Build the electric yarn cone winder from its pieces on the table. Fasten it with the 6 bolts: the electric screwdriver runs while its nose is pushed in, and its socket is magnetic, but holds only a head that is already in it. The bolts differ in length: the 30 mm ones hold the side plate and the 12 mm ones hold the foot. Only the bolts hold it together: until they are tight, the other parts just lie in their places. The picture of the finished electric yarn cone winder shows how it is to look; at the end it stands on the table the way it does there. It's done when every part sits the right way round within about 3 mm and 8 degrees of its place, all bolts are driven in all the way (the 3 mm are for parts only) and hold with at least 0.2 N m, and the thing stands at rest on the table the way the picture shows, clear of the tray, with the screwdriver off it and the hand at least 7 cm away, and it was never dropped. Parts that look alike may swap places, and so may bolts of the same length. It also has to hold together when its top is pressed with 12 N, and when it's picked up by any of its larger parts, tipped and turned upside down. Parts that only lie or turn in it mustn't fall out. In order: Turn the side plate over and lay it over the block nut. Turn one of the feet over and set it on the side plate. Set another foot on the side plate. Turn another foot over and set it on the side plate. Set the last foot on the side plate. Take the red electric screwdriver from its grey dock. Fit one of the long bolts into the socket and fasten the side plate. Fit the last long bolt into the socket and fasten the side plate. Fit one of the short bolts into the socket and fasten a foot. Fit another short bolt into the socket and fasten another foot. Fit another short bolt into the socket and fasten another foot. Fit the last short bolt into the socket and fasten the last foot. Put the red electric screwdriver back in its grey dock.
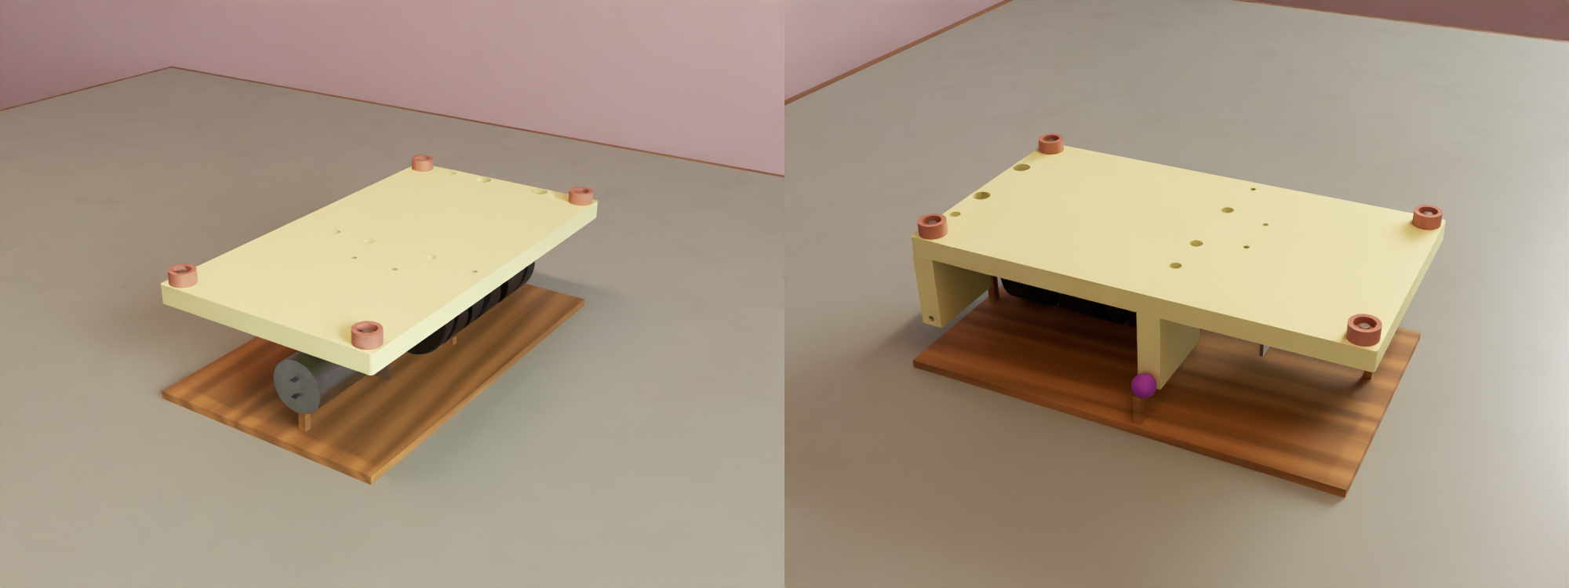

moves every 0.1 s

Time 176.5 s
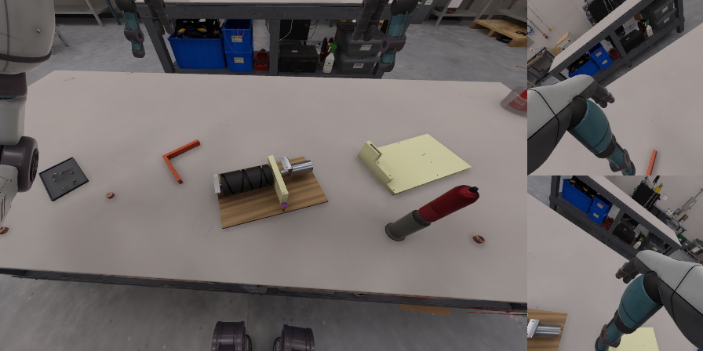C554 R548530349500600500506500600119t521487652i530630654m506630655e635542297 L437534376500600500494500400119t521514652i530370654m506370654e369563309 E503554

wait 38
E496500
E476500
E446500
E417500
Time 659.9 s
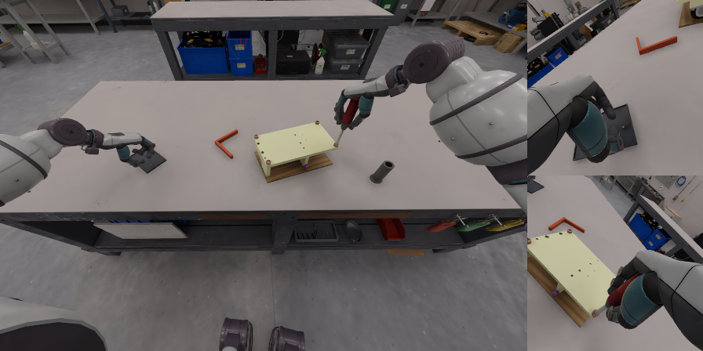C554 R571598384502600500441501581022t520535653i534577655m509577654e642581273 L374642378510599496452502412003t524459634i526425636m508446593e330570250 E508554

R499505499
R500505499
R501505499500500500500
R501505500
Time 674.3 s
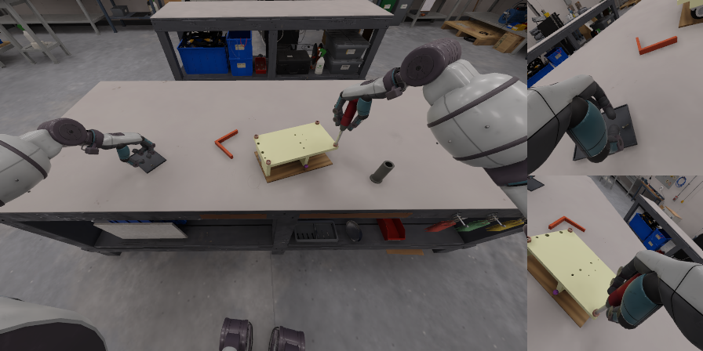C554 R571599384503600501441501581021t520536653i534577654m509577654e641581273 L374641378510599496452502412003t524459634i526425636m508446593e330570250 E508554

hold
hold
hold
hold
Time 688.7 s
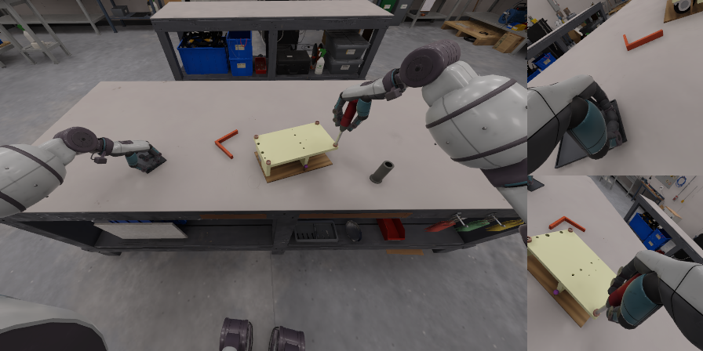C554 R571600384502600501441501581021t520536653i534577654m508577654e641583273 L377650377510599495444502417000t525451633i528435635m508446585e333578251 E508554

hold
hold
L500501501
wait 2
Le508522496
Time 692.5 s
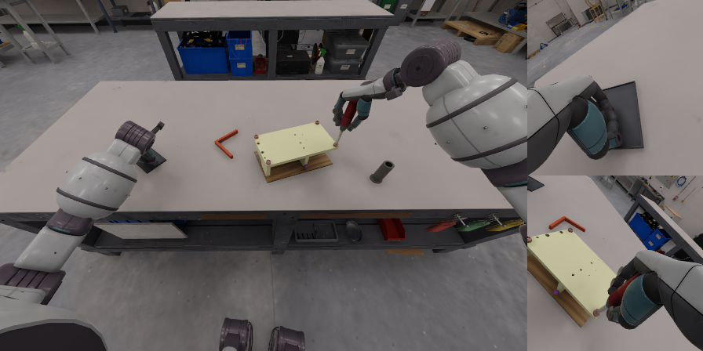C554 R571599384502600500441501581021t520536653i534577654m508577654e641583273 L373650382502599511595501468000t524451633i528435635m508445583e361618260 E508554

Lt500504500i499496500
Lt500508500i498491500m500500503
Lt500508500i498490500m500502505
Lt500507500i499495500m500502505
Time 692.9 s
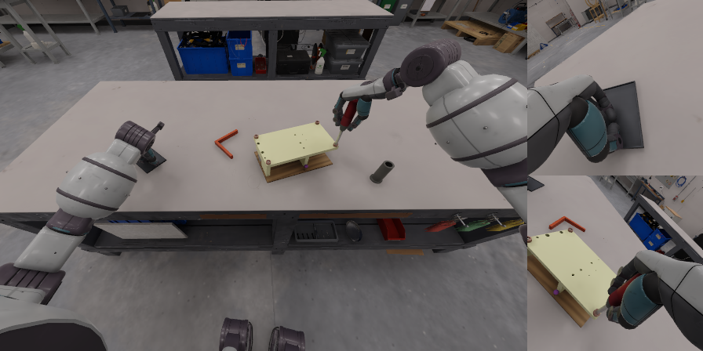C554 R571599384502600500441501581021t520536653i534577654m508577654e641583273 L373650382502599511595501468001t524458633i527427635m508446586e361618260 E508554

Li500499500m500501505
Lt500500501m500499506
Lt500497500m500499504
Lt500495499i500502499m500499498
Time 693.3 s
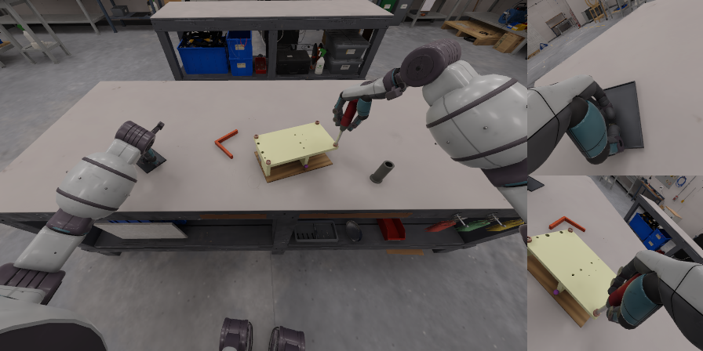C554 R571599384502600500441501581021t520536653i534577654m508577654e641583273 L373650382502599511595501468004t524460633i527425635m508446592e361618260 E508554

Lm500500496
Lm500500496
Lt500498500m500500496
Lm500500496
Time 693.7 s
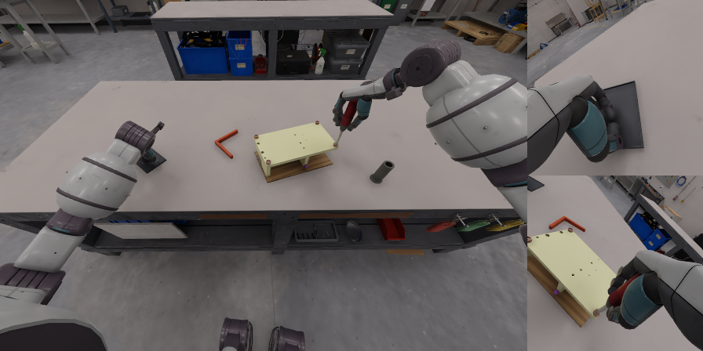C554 R571599384502600500441501581021t520536653i534577654m508577654e641583273 L373650382502599511595501468000t524456632i527427634m509446588e361618260 E508554

Li500501500m500500496
Lt500502501i500499501m500500505
Lt500502501i500499501m500499508
Lm500500508
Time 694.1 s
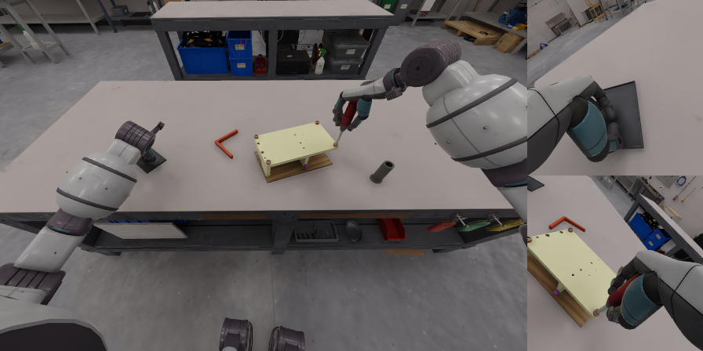C554 R571599384502600500441501581021t520536653i534577654m508577654e641583273 L373650382502599511595501468000t524456633i527427635m509446589e361618260 E508554

Lm500500503
Lm500500501
hold
hold
hold
Lt500501501
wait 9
R500502500 L500496500
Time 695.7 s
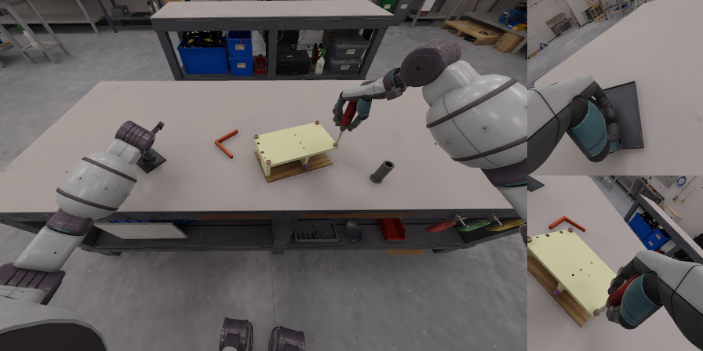C554 R571599384502600500441501581021t520536653i534577654m508577654e641583273 L373650382502599511595501468000t524457633i527426635m509446593e361618260 E508554

R500498500 L500489501
R500490500m501492497 L501483503500505501500
R500482501 L503480505501511503500
R500477500 L505484506501518505500t500500499e482482494
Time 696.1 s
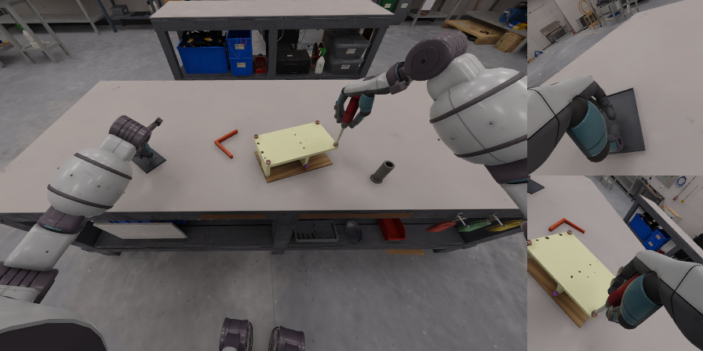C554 R571595384502600500441501581021t520536653i534577654m509577654e641581273 L374643383500599511591504459001t524457634i527426635m509446593e359616259 E508554

R500480499m500493497 L507491506501523506500
R500489499 L508496507501526506500t500499500
L508497508501527506500
L507498509502527506500
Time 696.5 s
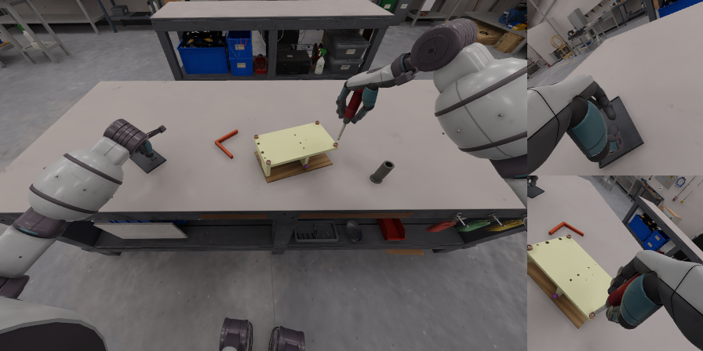C554 R571591384502600500441501581022t520536653i534577654m509577654e641580275 L377641386495599512570512430000t524457633i527426635m509446593e351608256 E508554

L507498509502527506500e478475488
L507498508502527505500
L507497508502527505500
L507497507501526505500
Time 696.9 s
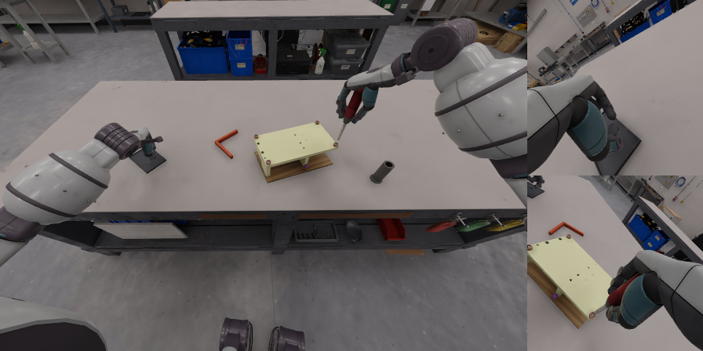C554 R571591384502600500441501581022t520536653i534577654m509577654e641580275 L379641390491598516539519410000t524456633i527426635m509446593e343598253 E508554

L507497507501526505500
L506497507501527505500
L505497506501527505500e481462499
L504497506501527504500
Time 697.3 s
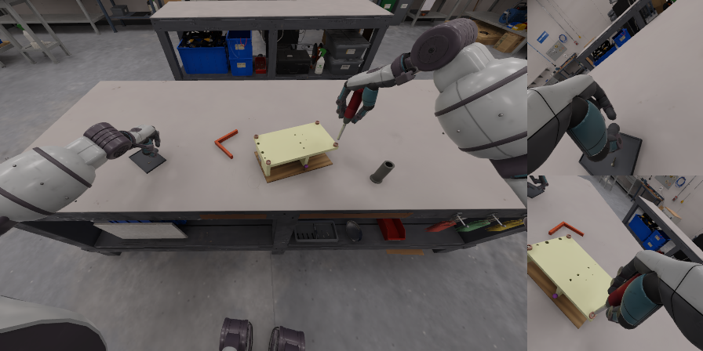C554 R571591384502600500441501581022t520536653i534577654m509577654e641580275 L382639392490597520502521402000t524456633i527426635m509446593e337586253 E508554

L503498505500528503500t500502500i500499500
L502500504499528502500
Ri497486496 L499499503498527502500
L498499502497526502500
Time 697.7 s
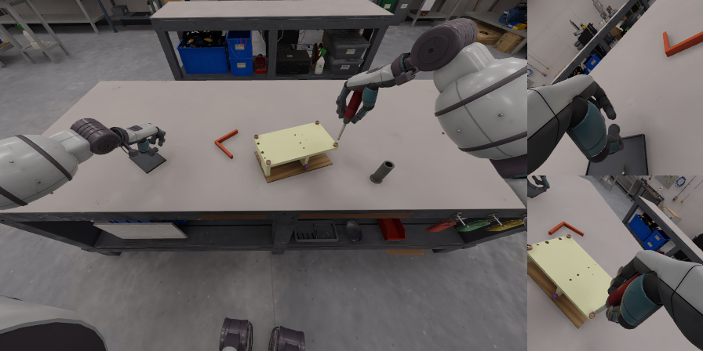C554 R571591384502600500441501581022t520536653i534578655m509578654e641580275 L383639394493597522465518408002t524458634i527426635m509446593e331570256 E508554

L496499502497524501500
L495500500496523500500e500488511
L494500498495523500500
L492500497494524500500
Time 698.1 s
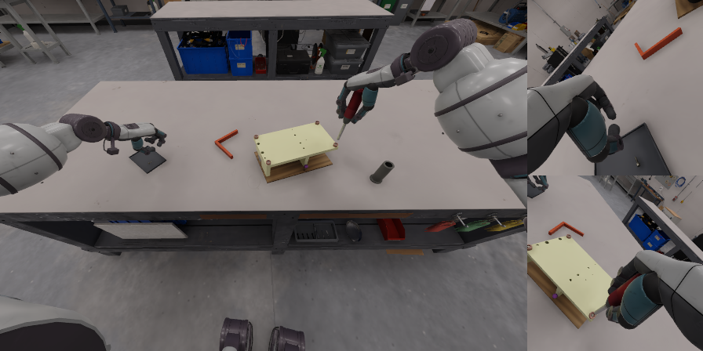C554 R571591384502600500441501581022t520536653i533578655m509577654e641580275 L381639394497598518437512423002t524458634i527426635m509446593e331564260 E508554

L491503495492524499500
L488504494490525498500
L487504493488525497500
Rm499492497 L486505492488525498500
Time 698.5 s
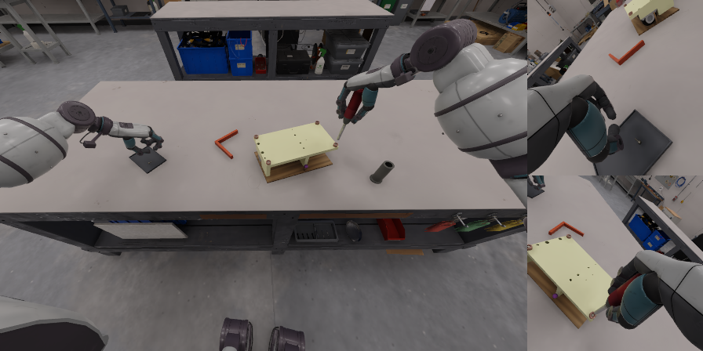C554 R571591384502600500441501581022t520536653i533578655m509577654e641580275 L376641390503600505415506448002t524458634i527425635m509446593e335573266 E508554

L486505491488524498500
L487505492489521499500
L491503494491516499500
L494502496494511500500
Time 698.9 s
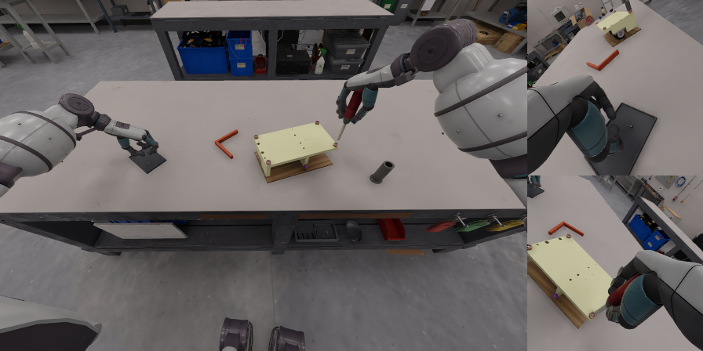C554 R571591384502600500441501581022t520536653i533578655m509577654e641580275 L372642387505600492404503472002t524458634i527425635m509446593e342579277 E508554

Rt504527491 L497501498
hold
hold
L500499500499500500500
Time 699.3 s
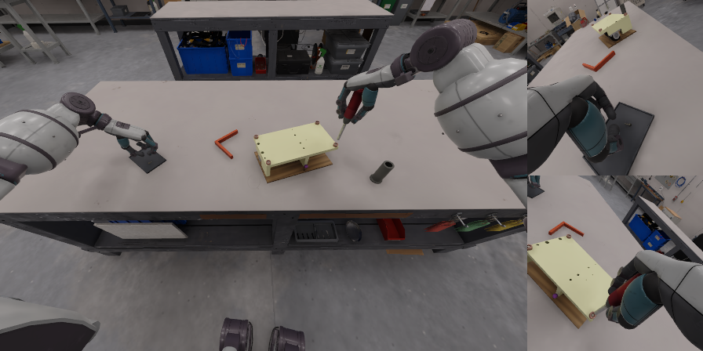C554 R571591384502600500441501581022t520536653i533578655m509577654e641580275 L371643387504599490403502474002t524458634i527425635m509446593e344580279 E508554

L500500500
hold
Rt503527491
hold
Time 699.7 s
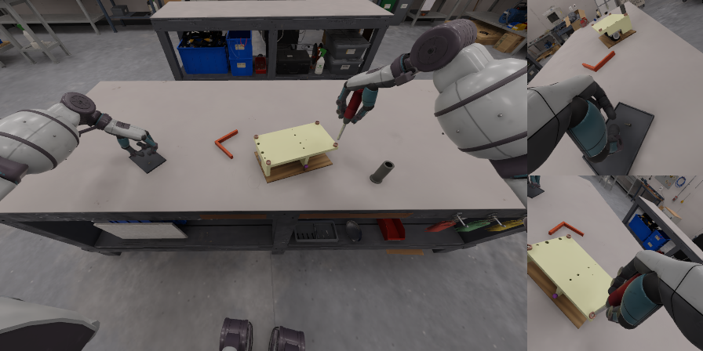C554 R571591384502600500441501581022t520536653i533578655m509577654e641580275 L371643387505599490403502474002t524458634i527425635m509446593e344580280 E508554

hold
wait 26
Rt503526492
hold
hold
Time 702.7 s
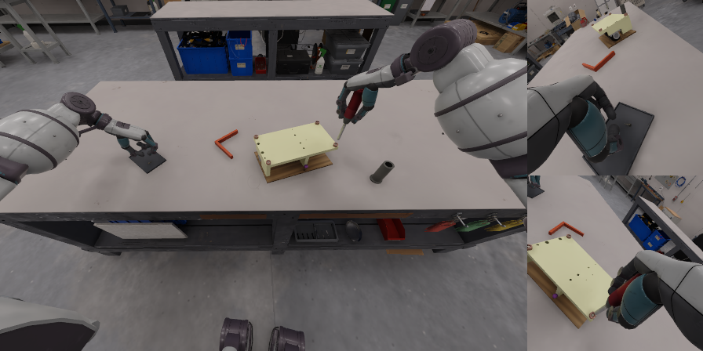C554 R571591384502600500441501581022t520536653i533578655m509577654e641580275 L371643387504599490403502474002t524458634i527425635m509446593e344580280 E508554

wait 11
L500500499
L501503496500503500500
L503508493500507500500
L504514491500509500500
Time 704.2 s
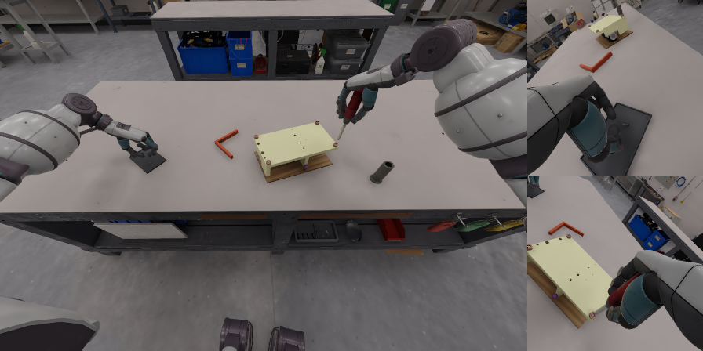C554 R571591384502600500441501581022t520536653i533578655m509577654e641580275 L372644385504599490402502479002t524458634i527425635m509446593e344581280 E508554

L504518492500509501500
L503516494500506501500
L502512498
L500505499
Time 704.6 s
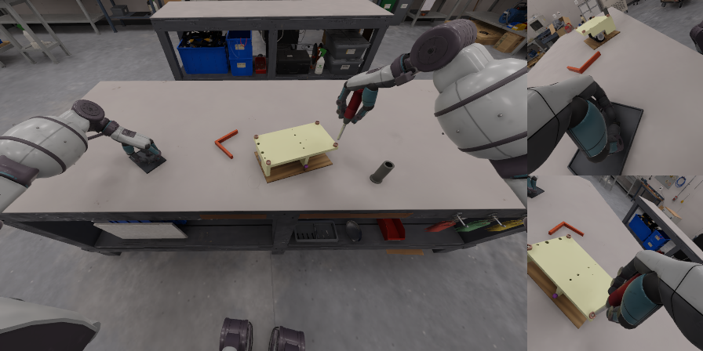C554 R571591384502600500441501581022t520536653i533578655m509577654e641580275 L373650383502599490401501487002t524458634i527425635m509446593e346583280 E508554

hold
hold
L500501500
hold
hold
hold
Rt503526491
hold
hold
hold
Lt500501501
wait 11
Lt500501501
hold
hold
hold
hold
hold
hold
hold
hold
Lt500502501
hold
hold
hold
hold
hold
hold
hold
hold
hold
hold
Lt500501501
hold
Lt500497500i500504500
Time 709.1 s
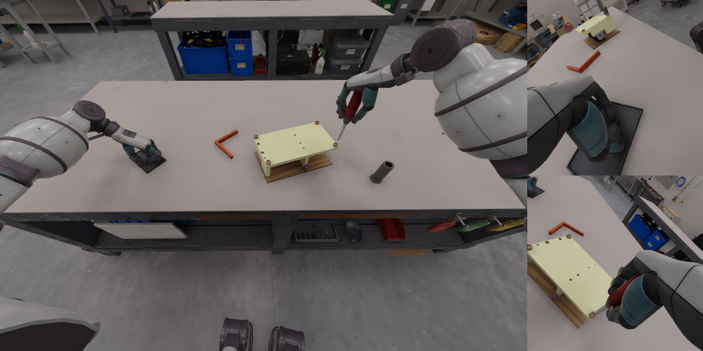C554 R571591384502600500441501581022t519536653i533578655m509577654e641580275 L373650383502599490401501487002t524458633i527426635m509446593e346583280 E508554

Lt500495500i500505500
L500500500
Lt500496500i501505500
L500500500t500497500i501505500
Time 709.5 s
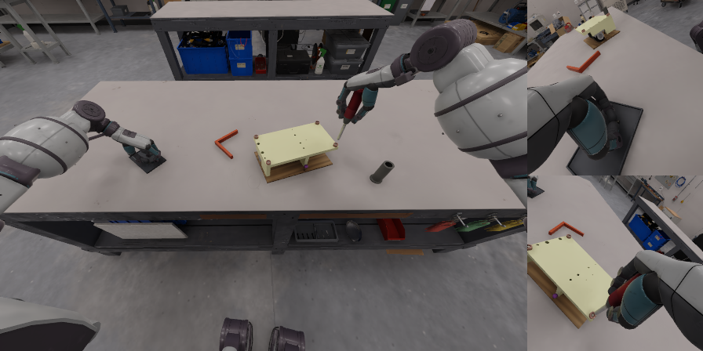C554 R571591384502600500441501581022t519536653i533578655m509577654e641580275 L373650383502599489401501487000t524453633i528432635m509446593e346583280 E508554

L500501500t500497500
Lt500496500
Lt500501500
Lt500499499i500503499m500500499
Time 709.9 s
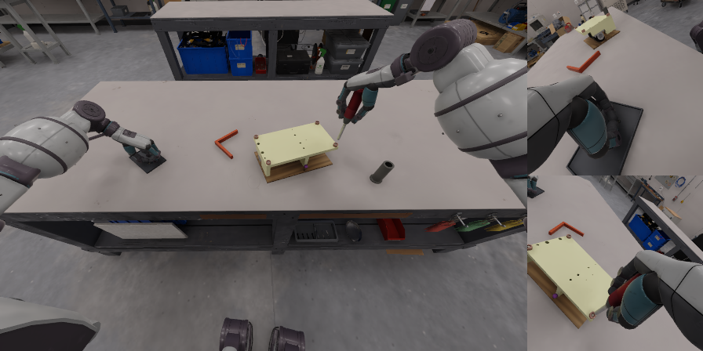C554 R571591384502600500441501581022t519536653i533578655m509577654e641580275 L373650383502599490401501487000t524451633i528434635m509446593e346583280 E508554

Lt501497498i501505498m500501496
Lt501495498i501505498
Lt500497499i500503499m500500496
Lm500500496
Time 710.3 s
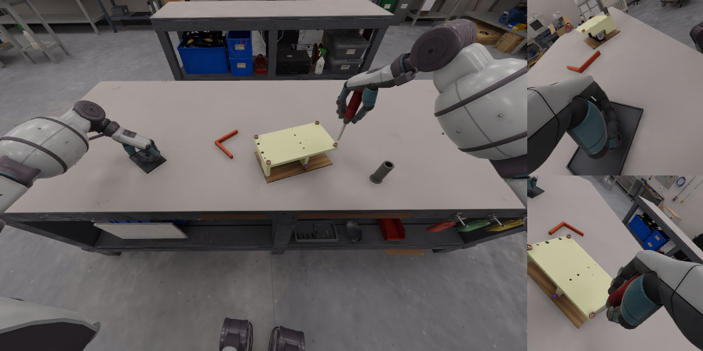C554 R571591384502600500441501581022t519536653i533578655m509577654e641580275 L373650383502599489401501487000t524451633i528435635m509446588e346583280 E508554

Lm500500496
Lm500500497
Lm500499498e510522499
L500499499
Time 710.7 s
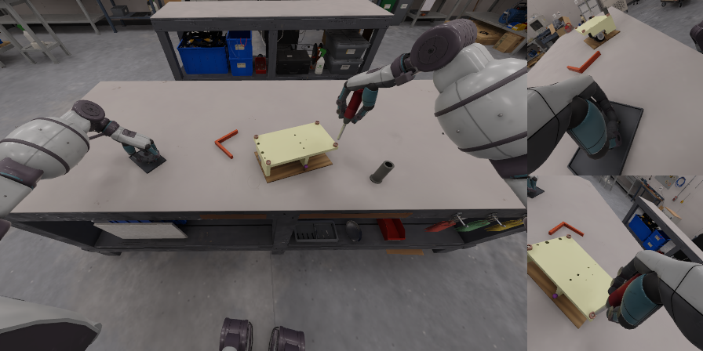C554 R571591384502600500441501581022t519536653i533578655m509577654e641580275 L373650383503599490401501487000t524451633i528435635m509446585e347585280 E508554

L501496498499500499500m500499499
L503489500499498500500t501497499m500500498
L514489504497491499500
L524490507494483499500m500500498
